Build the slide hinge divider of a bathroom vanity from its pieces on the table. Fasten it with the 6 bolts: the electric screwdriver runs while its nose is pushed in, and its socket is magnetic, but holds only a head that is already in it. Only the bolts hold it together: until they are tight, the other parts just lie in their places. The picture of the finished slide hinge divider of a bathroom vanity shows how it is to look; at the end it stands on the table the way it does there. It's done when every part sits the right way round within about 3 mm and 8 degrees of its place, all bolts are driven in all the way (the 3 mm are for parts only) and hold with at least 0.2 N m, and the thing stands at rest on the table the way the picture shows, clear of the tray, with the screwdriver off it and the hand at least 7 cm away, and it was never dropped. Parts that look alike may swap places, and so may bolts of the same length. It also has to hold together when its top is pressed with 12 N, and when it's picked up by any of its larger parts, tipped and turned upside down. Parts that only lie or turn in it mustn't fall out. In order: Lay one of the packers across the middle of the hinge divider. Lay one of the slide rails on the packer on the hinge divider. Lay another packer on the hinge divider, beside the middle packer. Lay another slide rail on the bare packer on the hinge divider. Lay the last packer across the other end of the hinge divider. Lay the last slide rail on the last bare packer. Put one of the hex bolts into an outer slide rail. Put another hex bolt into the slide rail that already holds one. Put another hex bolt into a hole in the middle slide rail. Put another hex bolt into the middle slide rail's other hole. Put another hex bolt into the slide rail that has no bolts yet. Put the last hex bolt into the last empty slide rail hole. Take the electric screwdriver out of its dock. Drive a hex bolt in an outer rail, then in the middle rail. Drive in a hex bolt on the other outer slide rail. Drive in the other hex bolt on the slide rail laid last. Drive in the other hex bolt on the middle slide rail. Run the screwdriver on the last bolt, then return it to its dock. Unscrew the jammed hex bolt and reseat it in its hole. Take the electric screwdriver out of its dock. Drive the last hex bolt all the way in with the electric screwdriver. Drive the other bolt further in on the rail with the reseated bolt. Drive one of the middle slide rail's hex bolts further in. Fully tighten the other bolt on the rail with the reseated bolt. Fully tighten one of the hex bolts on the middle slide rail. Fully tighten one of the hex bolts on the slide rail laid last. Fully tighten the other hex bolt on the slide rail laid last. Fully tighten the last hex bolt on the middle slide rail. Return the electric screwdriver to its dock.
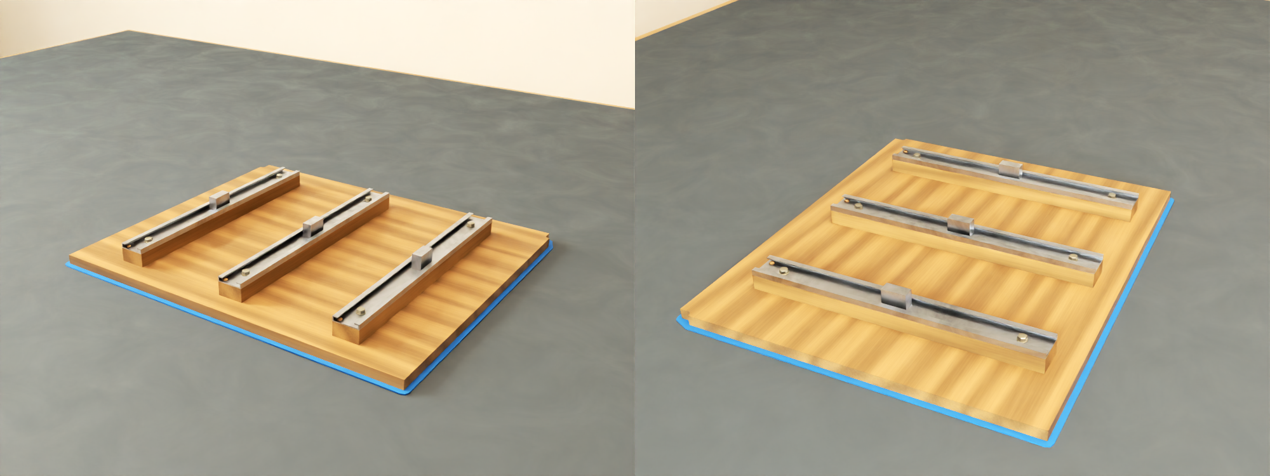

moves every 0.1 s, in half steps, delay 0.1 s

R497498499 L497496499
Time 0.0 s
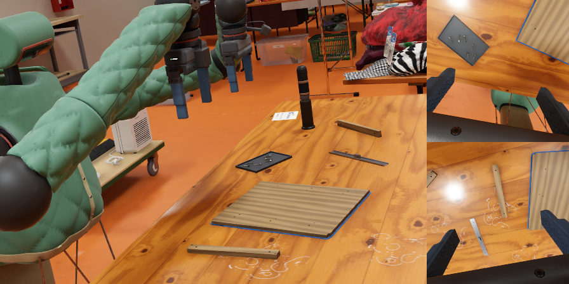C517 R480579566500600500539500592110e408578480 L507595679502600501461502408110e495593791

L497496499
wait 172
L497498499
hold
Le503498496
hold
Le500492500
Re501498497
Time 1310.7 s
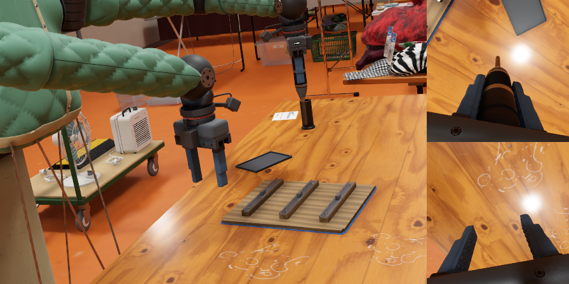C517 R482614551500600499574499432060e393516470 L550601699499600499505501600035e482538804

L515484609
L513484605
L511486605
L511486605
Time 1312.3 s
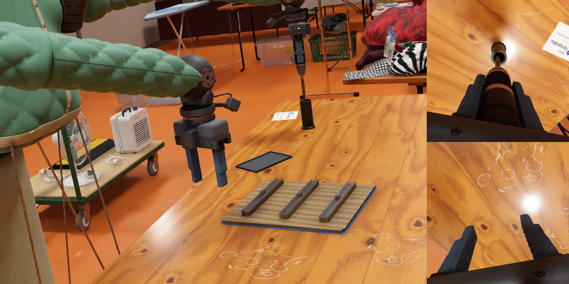C517 R482614551500600499574499432060e393516470 L561606781498600499505501600035e446522830

L498580496
L496560500
L496540502
L498526501
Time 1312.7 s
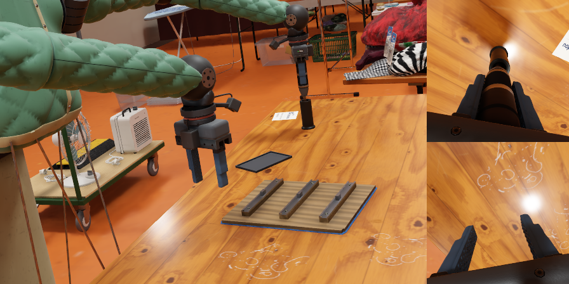C517 R482615551500600499574499432060e393516470 L561624781498600499505501600035e450526828

L500516500
L499512498
L497510499
L497506499
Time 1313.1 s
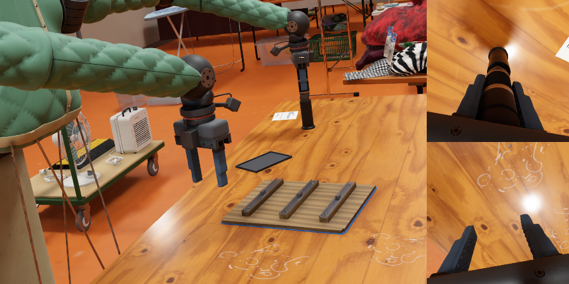C517 R482614551500600499574499433060e393516470 L562628781498600500505500600035e451527827

L498502496498502501521
hold
hold
L498498496499500498500
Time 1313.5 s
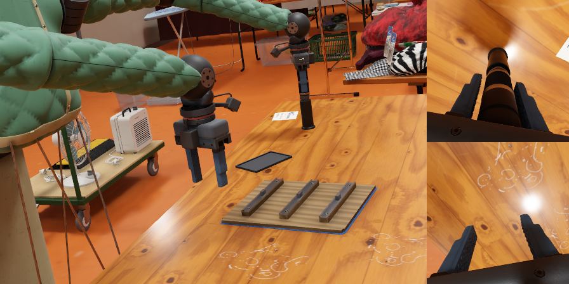C517 R482614551500600499574499432060e393516470 L562628781498600500506501600053e451527827

L497496499
L496484500
L496466500
L496442500
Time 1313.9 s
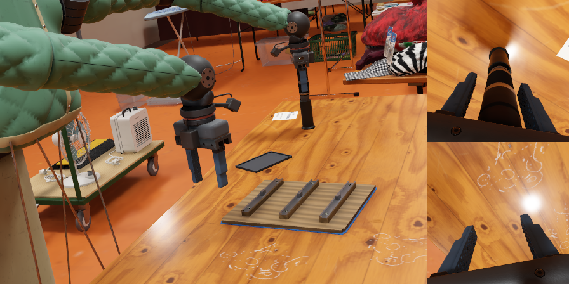C517 R482615551500600499574499432060e393516470 L562627781498600499506501600056e451527827

L497424499
L497414499
L499414498
L497420499
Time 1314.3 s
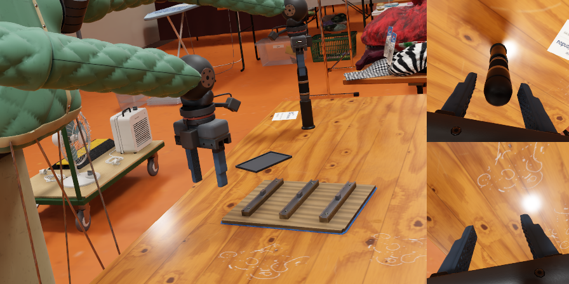C517 R482614551500600499574499432060e393516470 L562609781499600499505501600056e447523829

L496432500
L497446499
L497460499
L497476499
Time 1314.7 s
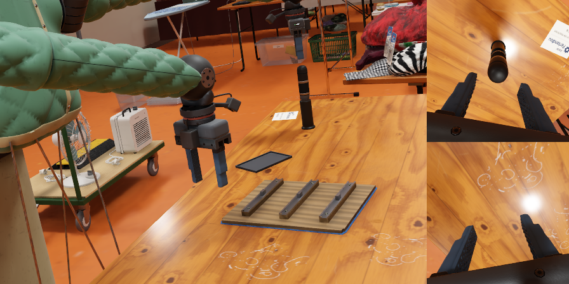C517 R482615551500600499574499432060e393516470 L562598781498600499505501600056e445521830

hold
hold
hold
L497496499
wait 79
L497494495500498500514
L495486478498496501500
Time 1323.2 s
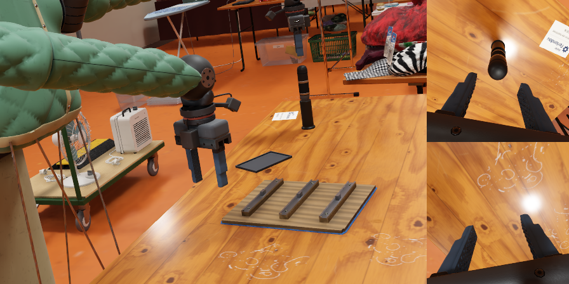C517 R482615551500600499574499432060e393516470 L562597781498600499505501600056e445521830

L495480455496492502500
L494484427493486504500
L491492403492482506500
L491496390492480506500
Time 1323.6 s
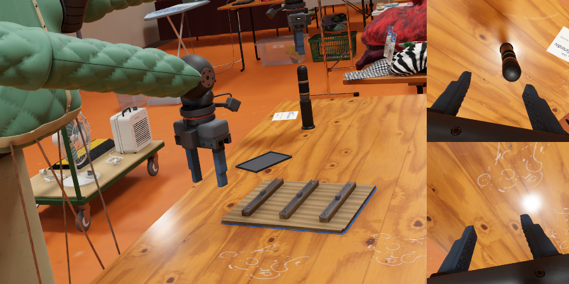C517 R482614551500600499574499432060e393516470 L561595769496600495497505600070e450524828

L492498387492480506500
L490498388490480507500
L487496390490480507500
L487494386491480509500
